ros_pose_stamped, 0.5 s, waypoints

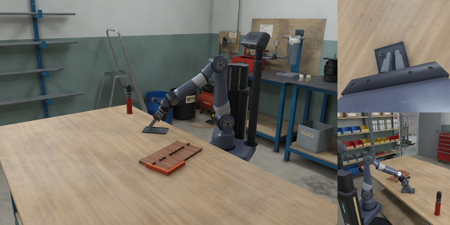R 324 -381 27, 19 -57 -80, -95 -31 -1, 11. Base. Camera 1806 550 660, -84 -46 -30, -48 88 0
pose: {position: {x: 0.3238, y: -0.3811, z: 0.0270}, orientation: {x: 0.767, y: -0.558, z: 0.257, w: 0.183}}
gripper: {position: 0.0111}
base: {forward: 0.0000, left: 0.0000, turn_left: 0.000}

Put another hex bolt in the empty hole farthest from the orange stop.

pose: {position: {x: 0.3239, y: -0.3807, z: 0.0213}, orientation: {x: 0.768, y: -0.558, z: 0.257, w: 0.183}}
